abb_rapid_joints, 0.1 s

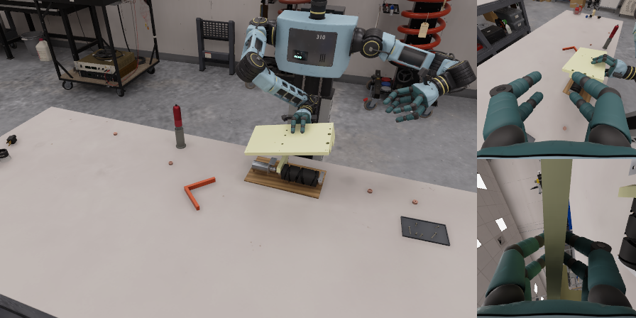R joints 81 -5 -130 108 -1 -113 -41, 443 42 214, 100 3 -9, -9 18 -98, 8, tips 18 -11 128, 19 12 129, -19 11 128, -19 -12 128. L joints -6 76 22 100 129 -70 34, 484 342 391, 44 -76 -47, -86 -50 0, 44, tips 18 30 131, 19 -30 131, -19 -30 131, -19 30 131. Torso joints 740. Base. Camera 1594 227 929, -76 -28 -59, -35 94 0
T_ROB_R: MoveAbsJ [81.0,-4.9,-129.5,107.8,-1.4,-112.9,-40.6], vmax, fine, tool0;
T_ROB_R: g_MoveTo 7.6;
T_ROB_R: Set_thumb [18.4,-11.3,128.3];
T_ROB_R: Set_index [18.6,12.5,128.8];
T_ROB_R: Set_middle [-18.6,11.1,127.8];
T_ROB_R: Set_ring [-18.6,-12.5,128.1];
T_ROB_L: MoveAbsJ [-6.3,76.3,22.2,99.9,128.9,-70.1,33.6], vmax, fine, tool0;
T_ROB_L: g_MoveTo 43.7;
T_ROB_L: Set_thumb [18.4,30.0,131.2];
T_ROB_L: Set_index [18.6,-29.9,130.8];
T_ROB_L: Set_middle [-18.6,-29.8,130.8];
T_ROB_L: Set_ring [-18.6,29.7,131.0];
Set_torso [739.6];
Set_base [0.0,0.0,0.0];

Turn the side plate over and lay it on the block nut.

T_ROB_R: MoveAbsJ [68.1,-6.3,-132.3,97.6,-12.0,-116.0,-49.4], vmax, fine, tool0;
T_ROB_R: g_MoveTo 0.0;
T_ROB_R: Set_thumb [17.9,1.1,122.3];
T_ROB_R: Set_index [20.6,-12.5,113.8];
T_ROB_R: Set_middle [-16.6,-12.9,112.8];
T_ROB_R: Set_ring [-17.1,12.5,113.1];
T_ROB_L: MoveAbsJ [-6.5,76.1,22.5,100.1,128.7,-70.1,33.7], vmax, fine, tool0;
T_ROB_L: g_MoveTo 43.8;
T_ROB_L: Set_thumb [18.4,29.9,131.1];
T_ROB_L: Set_index [18.6,-30.0,130.7];
T_ROB_L: Set_middle [-18.6,-29.8,130.7];
T_ROB_L: Set_ring [-18.6,29.7,130.6];
Set_base [0.0,0.1,0.0];
